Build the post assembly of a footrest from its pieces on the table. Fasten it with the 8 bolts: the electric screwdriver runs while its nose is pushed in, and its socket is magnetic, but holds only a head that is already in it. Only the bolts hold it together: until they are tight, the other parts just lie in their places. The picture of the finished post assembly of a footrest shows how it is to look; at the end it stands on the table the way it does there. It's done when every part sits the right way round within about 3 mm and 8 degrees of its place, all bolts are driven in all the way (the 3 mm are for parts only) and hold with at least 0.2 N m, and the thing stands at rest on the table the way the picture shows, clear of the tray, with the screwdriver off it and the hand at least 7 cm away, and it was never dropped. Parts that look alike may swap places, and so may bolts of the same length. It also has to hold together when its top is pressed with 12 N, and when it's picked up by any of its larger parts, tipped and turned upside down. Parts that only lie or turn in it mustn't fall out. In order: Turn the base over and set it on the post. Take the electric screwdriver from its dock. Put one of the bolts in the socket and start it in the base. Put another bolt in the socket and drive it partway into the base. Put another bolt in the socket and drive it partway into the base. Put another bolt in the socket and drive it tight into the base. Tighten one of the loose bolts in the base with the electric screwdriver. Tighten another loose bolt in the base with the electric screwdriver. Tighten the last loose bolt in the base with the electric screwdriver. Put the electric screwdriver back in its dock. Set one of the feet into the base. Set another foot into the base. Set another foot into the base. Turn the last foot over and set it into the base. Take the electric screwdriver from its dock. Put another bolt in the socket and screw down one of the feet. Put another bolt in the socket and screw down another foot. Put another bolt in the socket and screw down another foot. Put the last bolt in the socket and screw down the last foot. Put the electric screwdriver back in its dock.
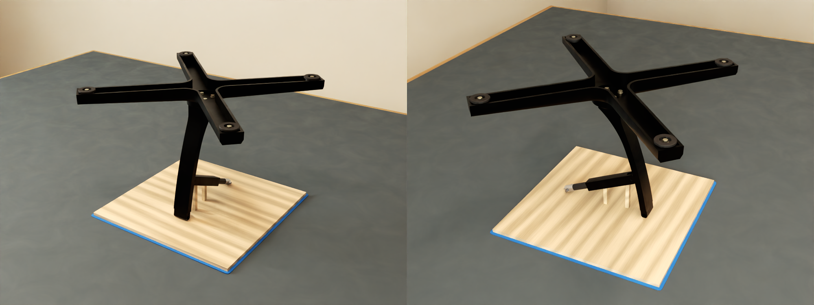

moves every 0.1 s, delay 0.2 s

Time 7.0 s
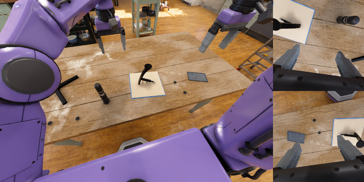C556 R581556344499600501404500473094e544502269 L471568358500600500403500474094e448528279

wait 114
R500499500 L500499500
R500495500e500496500 L500495500e500496500
R500489500e500489500 L500490500e500489500
R500482500e500482500 L500482500e500481500
R500475499e500474500 L500475499e500474500
R500469499e500468500 L500468499e500468500
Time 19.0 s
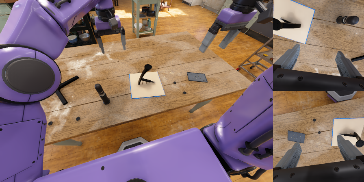C556 R581556344499600501404500473094e544503269 L471567358500600500403500474094e448529279

R500463500e500462500 L500463500e500462500
R500458500e499457500 L500458500e500457500
R500455500e499451501 L500455500e500452501
R500453499e498446501 L500453500e499447501
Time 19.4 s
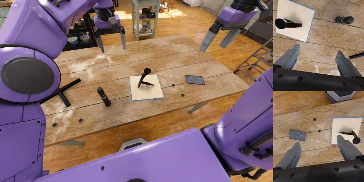C556 R581554344499600501404500473094e544503269 L471565358500600501403500474094e448529279

R500452500e498441501 L500452501e499443503
R500453500e496437502 L500453502e498440504
R500456500e495434502 L500455502e498438505
R500460500e494433503 L500458503e498438506
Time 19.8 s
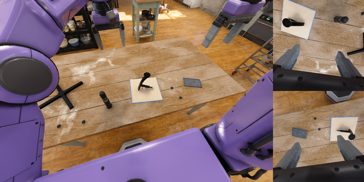C556 R581549344500600502404500473094e545503269 L471560357501600503403501475094e449528278

R500464500e493433503 L501463503e498439506
R500470500e493436503 L501469504e498443507
R500477500e493442503 L501476504e498449507
R500485500e492450503 L501484504e497457507
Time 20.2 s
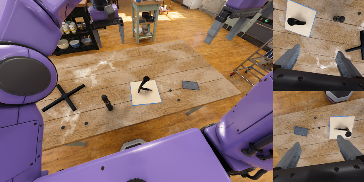C556 R581547344499600502404500473094e546501269 L471559357501600504403502475094e449526277

Re493460503 Le497466507
Re494470503 Le498475506
hold
hold
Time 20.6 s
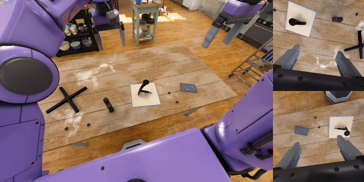C556 R581553344499600501404500473094e545502269 L471565358500600501403500474094e448528279

hold
hold
hold
hold
hold
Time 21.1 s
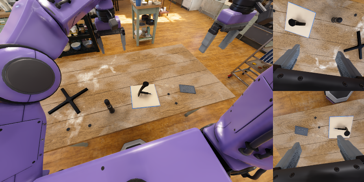C556 R581556344499600501404500473094e544502269 L471568358500600500403500474094e448528279

L501499500 B506500498
R503499498500501500500 L503499501500501500500 B519500492
R506500498 L507501504 B535500486
R509502500499502500500e499499499 L510504509499502500500 B547499481
R510504501499503500500 L511505511499503500500 B552499479
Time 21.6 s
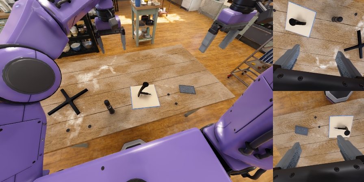C556 R582555344499600502403500474094e544502272 L472566359500600501403500475094e449529282

R509502499 L511503507 B549499481
R505500496 L506499500 B540499485
R500497494501500500500 L500496493501500500500 B526500489
R495496496501498500500 L494495490501498500500
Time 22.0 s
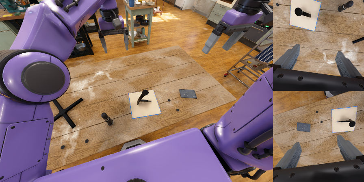C557 R585557341499600501403500476094e544502268 L475568359500600499403500477094e451532281

R490497500 L488496491
R489497502500497500500 L487497492501497500500
R491499504500498500500 L489499497
hold
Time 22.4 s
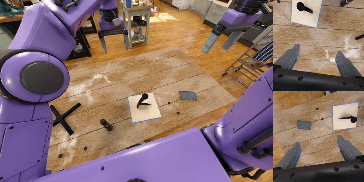C556 R583556343499600501403500475094e543502270 L473568359500600500403500476094e449530280

R498502505
hold
hold
L500498497500500500500
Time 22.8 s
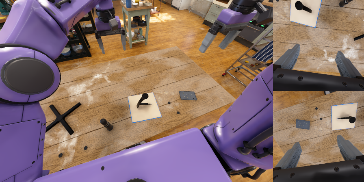C556 R581557344499600501404500474094e543502269 L471568358500600500403500474094e448528278

hold
hold
hold
hold
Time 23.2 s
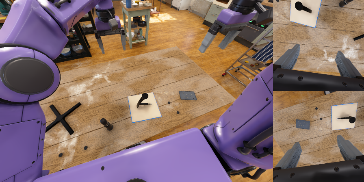C556 R581556344499600501404500474094e543502270 L471568358500600500403500474094e448528279

hold
hold
hold
hold
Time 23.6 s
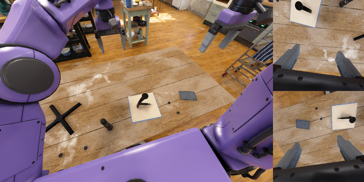C556 R581556344499600501404500474094e543502270 L471568358500600500403500474094e448528279

hold
hold
hold
hold
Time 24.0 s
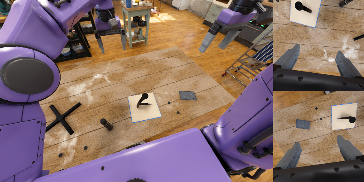C556 R581556344499600501404500474094e543502270 L471568358500600500403500474094e448528279

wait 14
L499500500
L492505497500503500500
L482512493500507500500
L468521488500512500500
L457529484500516500500
L451534480500519500500
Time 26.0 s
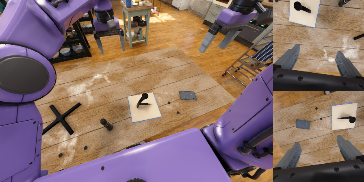C556 R581557344499600501404499474094e543502270 L468570357500600500402500479094e444524276

L449536479500521500500
L448537478500522500500
L446537478500522500500
L445537478500522500500
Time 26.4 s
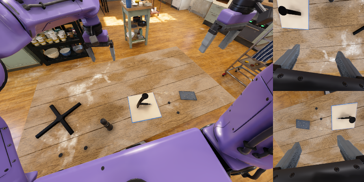C556 R581556344499600501404500474094e543502270 L451582351500600500400500502094e432517269

L445537477500521500500e454500484
L445538477500521500500
L445538477500521500500
L445539477500521501500
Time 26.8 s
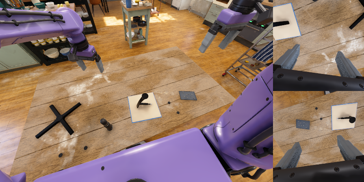C556 R581556344499600501404499474094e543502270 L433594343500600500403500526094e418516264

L445539478500521501500
L446539479500522501500
L446538480499522500500e459520487
L446538481499522500500
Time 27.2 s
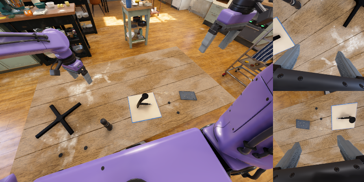C556 R581556344499600501404499474094e543502270 L417605337500600501411499545094e404520259

L445539480500521500500
L445539480500521500500
L446538480500521501500
L447538480500521501500e467529484
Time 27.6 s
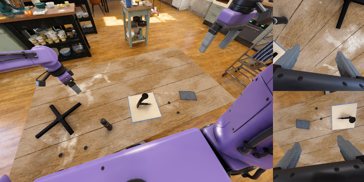C556 R581556344499600501404500474094e543502270 L398619330500600500427500568094e392527255

L447539480500521501500
L447539480500521500500
L446539479500521500500
L446539479500521500500
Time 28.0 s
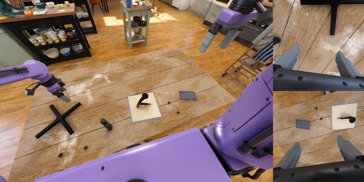C556 R581556344499600501404499474094e543502270 L380631324500600500445500583094e382537250

L446539479500521501500
L446538479500521501500
L445538479500521501500
L447540481501520501500
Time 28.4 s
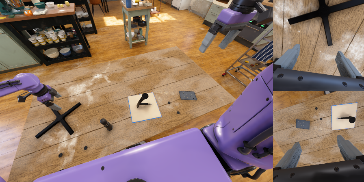C556 R581556344499600501404500474094e543502270 L365642319500600500463500593094e375547246

L450542482501519500500
L462543486500515500500
L474542490500510501500
L487536494e498523507
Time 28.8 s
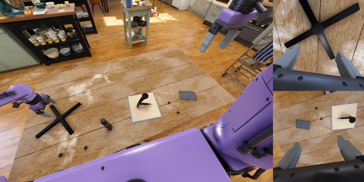C556 R581556344499600501404500474094e543502270 L348655313501600500485500599094e371557245

L495527498
L500517499501501500500
hold
hold
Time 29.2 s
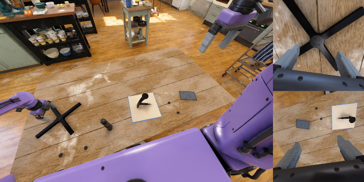C556 R581557344499600501404500474094e543502270 L344667310500600500491500600094e371564247

hold
hold
hold
L500500500
hold
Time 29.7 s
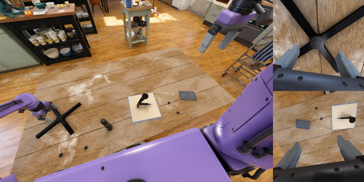C556 R581557344499600501404500474094e543502270 L344669310500600500492500600094e371565247

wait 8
L500504500
L500511499
L500521497500499500495
L499530496
L499535495
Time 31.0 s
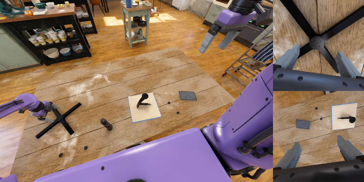C556 R581557344499600501404500474094e543502270 L344671310500600500491500600089e371566248

L499535496
L500530498
L500525499
L500518499
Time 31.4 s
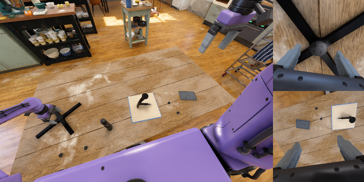C556 R581557344499600501404500474094e543502270 L344682309500600500491500600089e372572252

L500513500
L500508500
L499505500500500501500
hold
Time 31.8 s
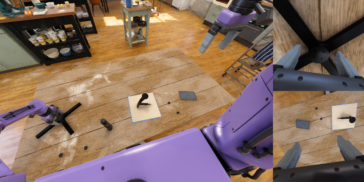C556 R581557344499600501404500474094e543502270 L344687309500600500491500600089e373576254

hold
hold
hold
hold
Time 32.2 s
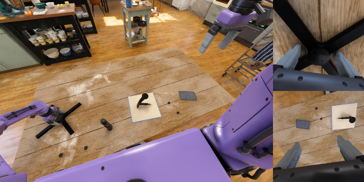C556 R581557344499600501404500474094e543502270 L343688309500600500491500600089e374576254

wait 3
L500499500500500500460
L500499500500500500460
L500500500500500500460
L500500499500500500490
L500500499500500500490
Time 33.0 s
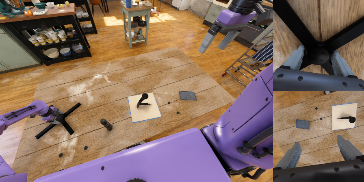C556 R581557344499600501404500474094e543502270 L343688309500600500491500600071e374576254

L500500499500500500490
hold
hold
hold
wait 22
